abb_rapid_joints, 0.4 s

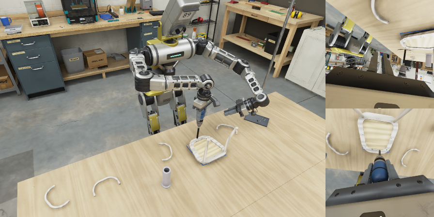R joints 93 20 -93 89 93 -88 49, 457 -42 206, 0 0 -100, 34 -94 0, 35. L joints 67 39 -78 63 127 -98 71, 432 174 138, -53 -63 -57, 77 -64 0, 13. Torso joints 415. Base. Camera 1118 -639 907, -70 39 -60, 48 88 2
T_ROB_R: MoveAbsJ [93.2,19.9,-93.1,89.3,93.2,-88.3,49.4], vmax, fine, tool0;
T_ROB_R: g_MoveTo 34.6;
T_ROB_L: MoveAbsJ [66.8,39.5,-78.0,63.0,127.5,-97.6,71.2], vmax, fine, tool0;
T_ROB_L: g_MoveTo 12.6;
Set_torso [414.6];
Set_base [0.0,0.0,0.0];

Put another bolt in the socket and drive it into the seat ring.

T_ROB_R: MoveAbsJ [92.6,20.2,-93.4,90.2,92.6,-87.7,50.0], vmax, fine, tool0;
T_ROB_R: g_MoveTo 24.8;
